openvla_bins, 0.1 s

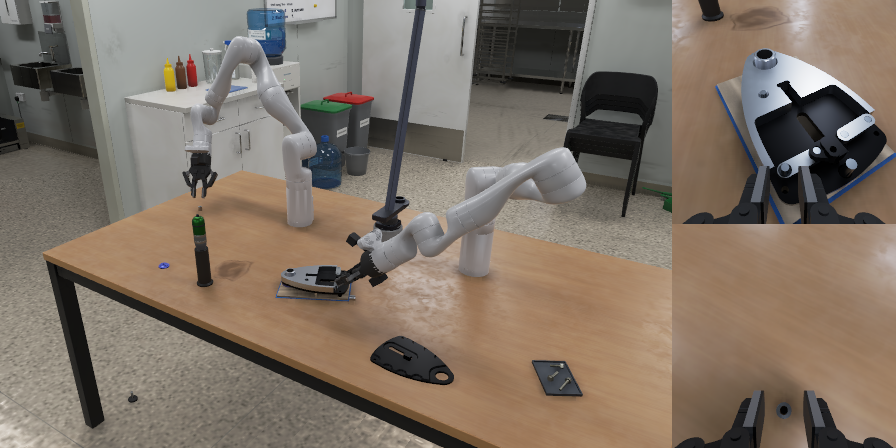R -521 -123 2121, -3 98 -18, -100 -2 4, 28. L 26 148 1535, -63 40 67, 57 -34 75, 20. Camera 844, 0 -91 -42

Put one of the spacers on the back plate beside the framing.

128 128 128 128 128 128 84 128 126 127 128 128 128 61
